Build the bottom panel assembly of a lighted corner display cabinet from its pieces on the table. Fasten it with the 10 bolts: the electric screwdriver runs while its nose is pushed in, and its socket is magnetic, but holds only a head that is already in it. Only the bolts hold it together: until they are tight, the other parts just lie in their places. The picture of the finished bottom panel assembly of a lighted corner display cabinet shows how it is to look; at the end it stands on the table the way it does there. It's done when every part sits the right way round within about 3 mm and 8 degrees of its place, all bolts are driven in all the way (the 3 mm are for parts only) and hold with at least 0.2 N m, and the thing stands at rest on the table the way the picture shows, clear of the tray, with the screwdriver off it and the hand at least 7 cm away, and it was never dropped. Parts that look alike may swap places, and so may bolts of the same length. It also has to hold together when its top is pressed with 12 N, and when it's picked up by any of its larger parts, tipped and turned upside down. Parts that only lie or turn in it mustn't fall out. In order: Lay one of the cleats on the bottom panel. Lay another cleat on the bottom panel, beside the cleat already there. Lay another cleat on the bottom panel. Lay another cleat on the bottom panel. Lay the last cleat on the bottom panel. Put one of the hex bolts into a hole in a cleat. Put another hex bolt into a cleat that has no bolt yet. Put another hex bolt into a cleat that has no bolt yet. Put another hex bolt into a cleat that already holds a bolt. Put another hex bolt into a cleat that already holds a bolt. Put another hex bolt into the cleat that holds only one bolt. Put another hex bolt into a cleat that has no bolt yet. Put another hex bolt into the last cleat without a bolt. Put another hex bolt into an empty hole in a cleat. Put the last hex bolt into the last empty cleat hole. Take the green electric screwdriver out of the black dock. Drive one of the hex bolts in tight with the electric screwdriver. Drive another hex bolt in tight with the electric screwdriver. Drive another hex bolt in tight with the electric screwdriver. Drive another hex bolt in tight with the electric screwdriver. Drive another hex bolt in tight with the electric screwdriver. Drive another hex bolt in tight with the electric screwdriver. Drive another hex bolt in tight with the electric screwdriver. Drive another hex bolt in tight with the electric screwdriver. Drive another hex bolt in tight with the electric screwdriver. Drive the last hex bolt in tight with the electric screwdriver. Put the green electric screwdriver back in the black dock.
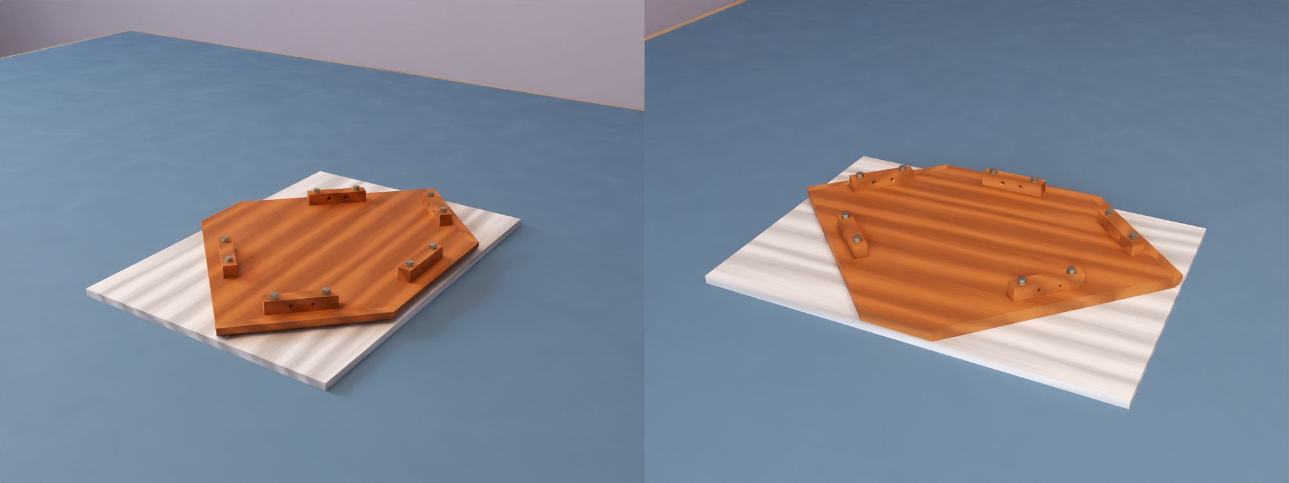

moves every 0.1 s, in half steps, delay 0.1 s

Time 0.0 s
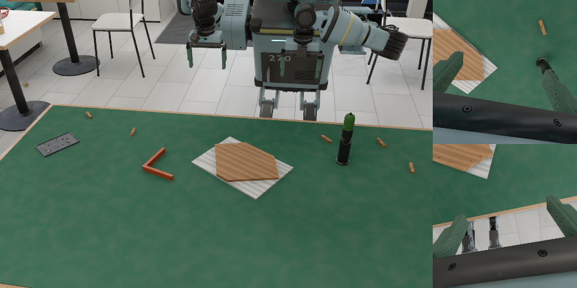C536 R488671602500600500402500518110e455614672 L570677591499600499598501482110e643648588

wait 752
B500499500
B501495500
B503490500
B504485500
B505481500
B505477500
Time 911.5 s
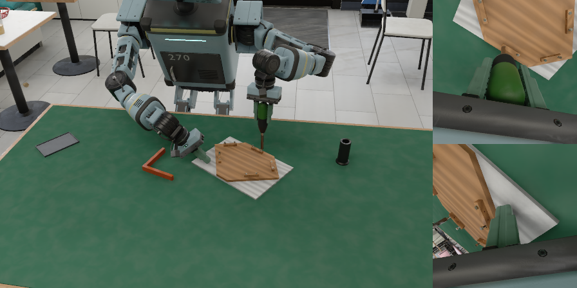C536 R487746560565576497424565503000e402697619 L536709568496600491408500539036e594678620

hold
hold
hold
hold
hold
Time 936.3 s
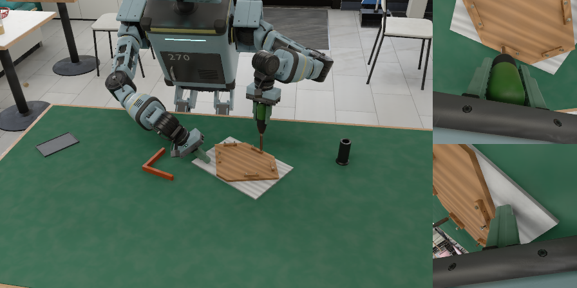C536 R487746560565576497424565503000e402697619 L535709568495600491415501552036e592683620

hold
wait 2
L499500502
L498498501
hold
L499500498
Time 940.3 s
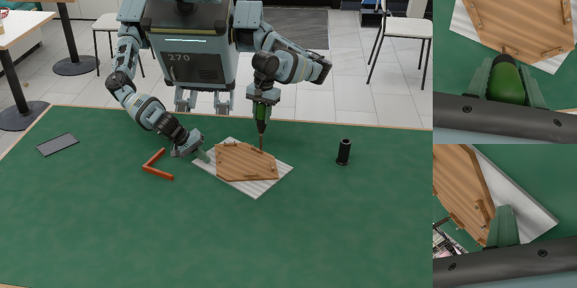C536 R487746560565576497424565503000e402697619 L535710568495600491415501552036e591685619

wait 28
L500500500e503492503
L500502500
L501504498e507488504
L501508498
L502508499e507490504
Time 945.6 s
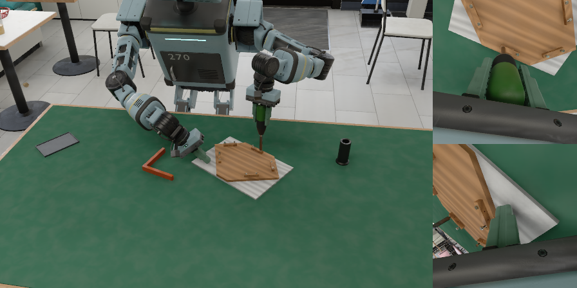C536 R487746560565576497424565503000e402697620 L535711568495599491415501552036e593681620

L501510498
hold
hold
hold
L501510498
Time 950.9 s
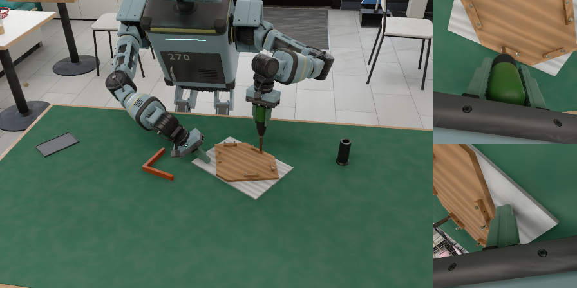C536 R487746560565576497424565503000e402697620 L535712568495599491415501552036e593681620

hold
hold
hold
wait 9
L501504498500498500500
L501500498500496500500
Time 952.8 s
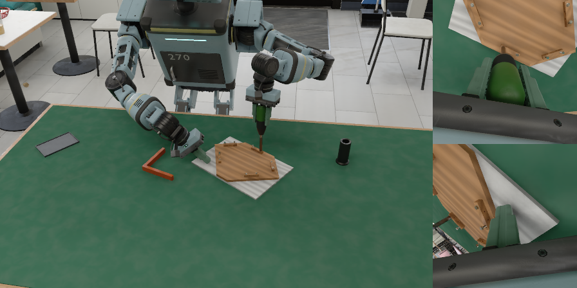C536 R487746560565576498424565503000e402697620 L535711568496599491413501550036e593681620

L500484500
L500488500e502488499
L499490498
L501488498e502484499
L500490500
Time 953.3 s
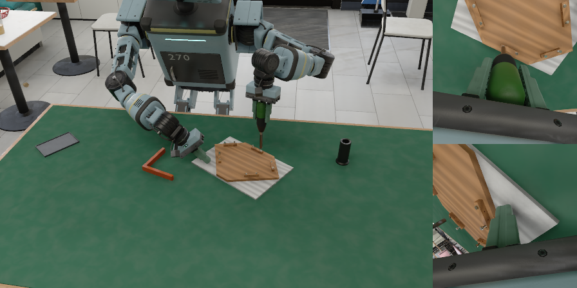C536 R487746560565576497424565503000e402697619 L535708568496599491413501550036e593679619

hold
hold
hold
hold
hold
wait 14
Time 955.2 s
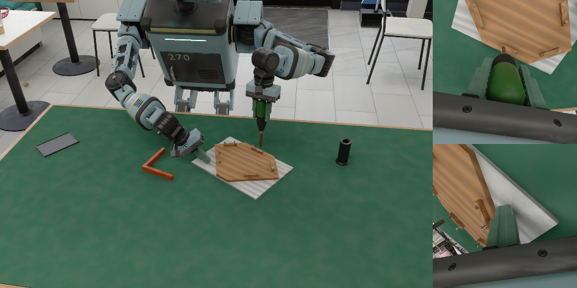C536 R487746560565576497424565503000e402697620 L535707568496600491413501550036e593678619

hold
hold
hold
hold
hold
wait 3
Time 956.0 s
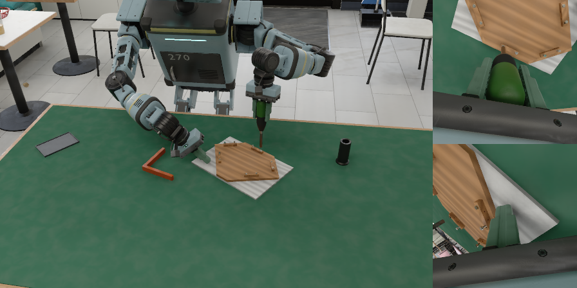C536 R487746560565576497424565503000e402697620 L535707568496600491413501550036e593678619

hold
hold
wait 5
L500498500500498500500
L498496501500490500500
L494496505500482500500
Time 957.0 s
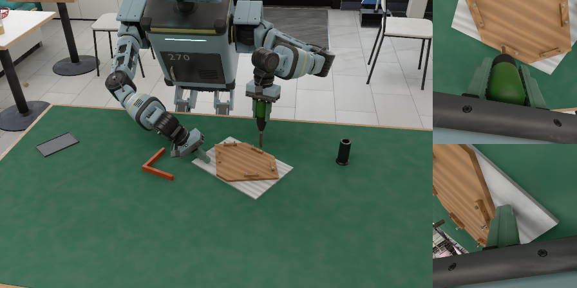C536 R487746560565576497424565503000e402697620 L535707568496600491412501548036e593678619

L491496508500474500500
L489496509500466500500e497492495
L489496509502464501500e499482496
L491496510502464501500
L491496510500462500500
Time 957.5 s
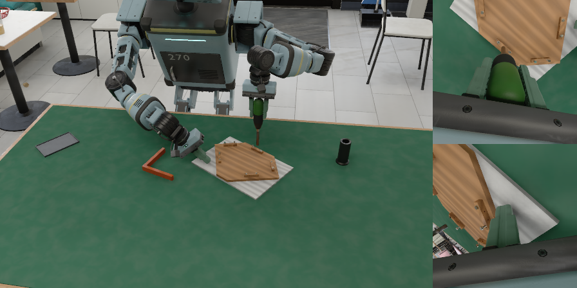C536 R487746560565576497424565503000e402697619 L532706570498600491402500521036e593676618

L489498509500462500500
L489498507500464500500e494496494
L489498507500466500500e497486495
L489502507500468500500e499482496
L492504506500474500500
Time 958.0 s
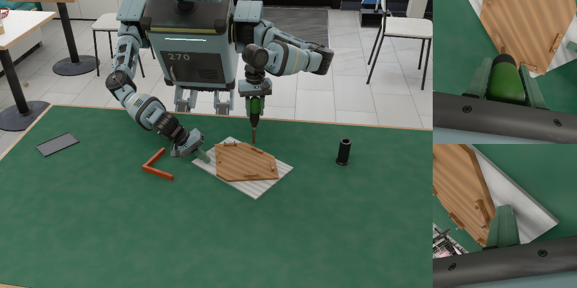C536 R487746560565576497424565503000e402697620 L529706573501599490401499487036e592675617

L495506503500486500500
L498506501500494500500
L500504500
hold
hold
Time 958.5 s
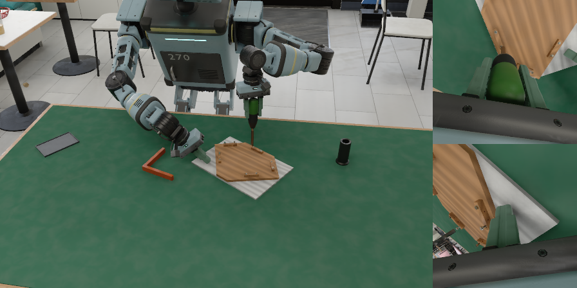C536 R487746560565576497424565503000e402697620 L528708574502599490403499477036e591674617

L500498500
hold
hold
hold
hold
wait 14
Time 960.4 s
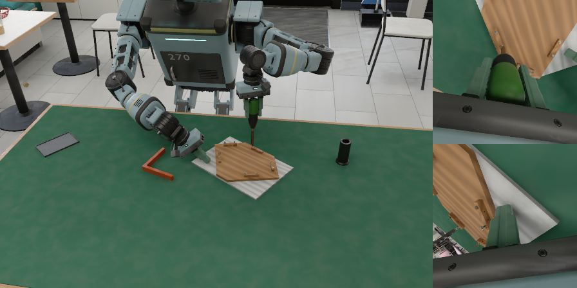C536 R487746560565576497424565503000e402697620 L528707574502599490403499477036e592674617

hold
hold
hold
hold
hold
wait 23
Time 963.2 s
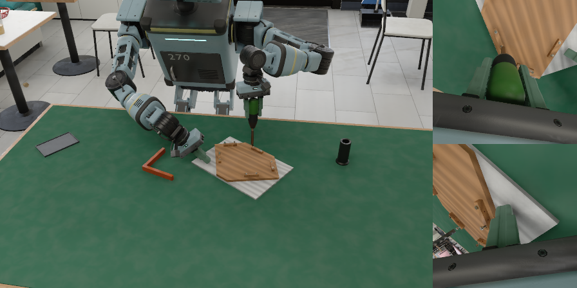C536 R487746560565576497424565503000e402697620 L528707574502599490403499477036e592674617

hold
hold
hold
hold
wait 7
L502500501500494500500
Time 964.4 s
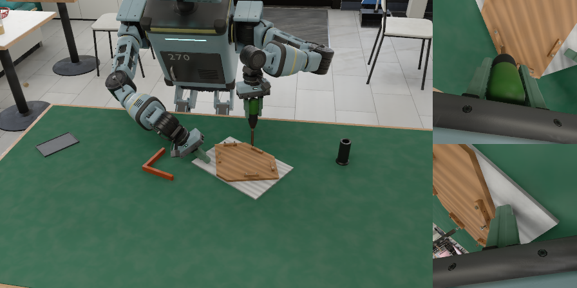C536 R487746560565576497424565503000e402697620 L528707574502599490403499477036e592674617

L504502501500482500500
L504504499500478500500
L504504499500480500500
L502504501500488500500
L500502500
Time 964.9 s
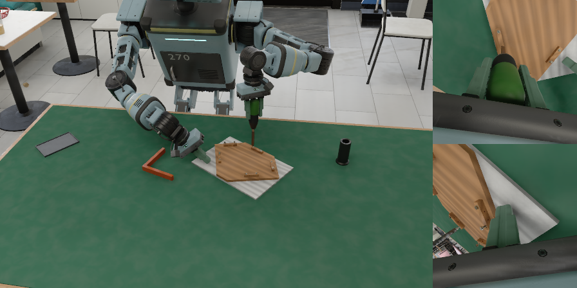C536 R487746560565576497424565503000e402697620 L529709574503599490407499463036e592674617

L501500498500498500500
L501500498
hold
hold
L500498500
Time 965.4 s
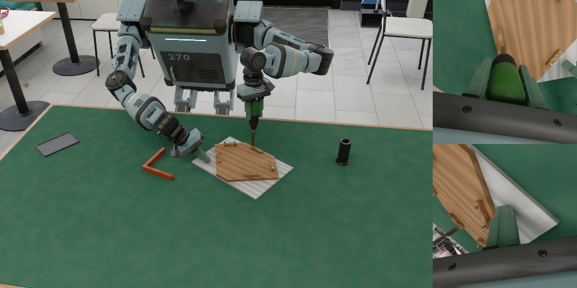C536 R487746560565576497424565503000e402697620 L529709574503599490408499461036e592675617

hold
hold
hold
hold
hold
hold
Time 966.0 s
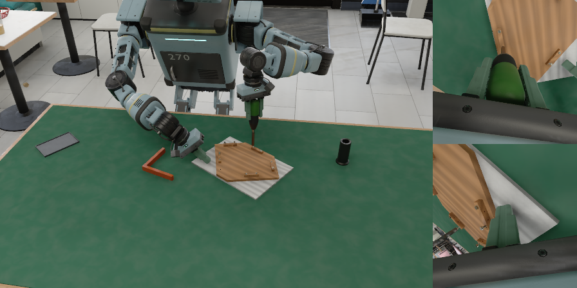C536 R487746560565576497424565503000e402697620 L529709574503599490408499461036e592675617

hold
hold
hold
hold
hold
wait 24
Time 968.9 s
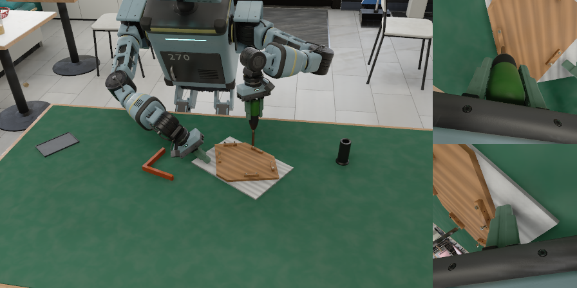C536 R487746560565576497424565503000e402697620 L529709574503599490408499461036e592675617

hold
L498500499
hold
hold
L501500498
L501500498
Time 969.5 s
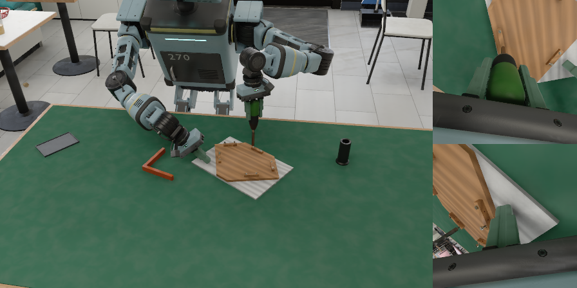C536 R487746560565576497424565503000e402697620 L529709574504599490408500461036e592675617

L502500499
hold
L502500499
hold
L502500501
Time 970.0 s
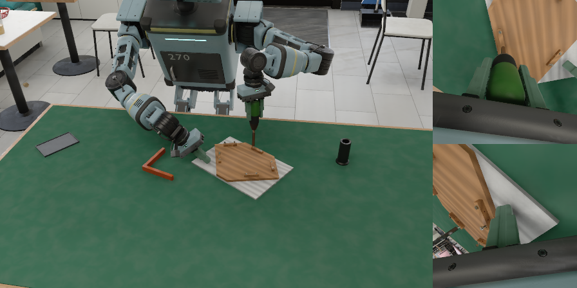C536 R487746560565576497424565503000e402697620 L530710574503599490408499461036e592675617

hold
hold
L499500498
hold
L498498499
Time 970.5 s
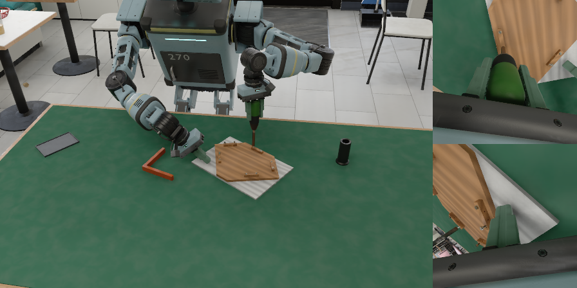C536 R487746560565576497424565503000e402697620 L530710574503599491408499461036e592675618

hold
L501500498
L502500499
hold
hold
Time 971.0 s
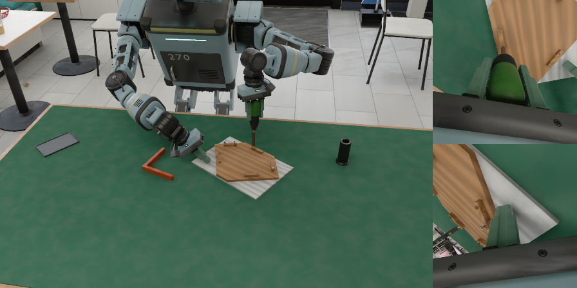C536 R487746560565576497424565503000e402697620 L530710574503599490408499461036e592675618

hold
hold
hold
Le485550495
hold
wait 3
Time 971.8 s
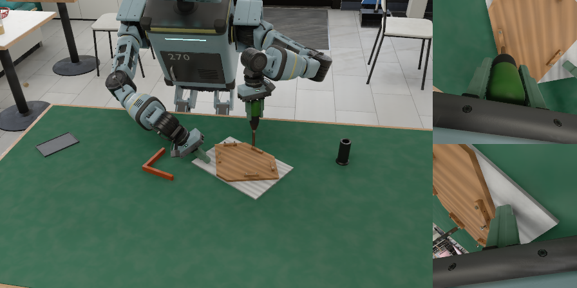C536 R487746560565576497424565503000e402697620 L530710574503599490408499461036e590681617

hold
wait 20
L500502500e504490501
L500504500
L500506500e504490501
L500508500
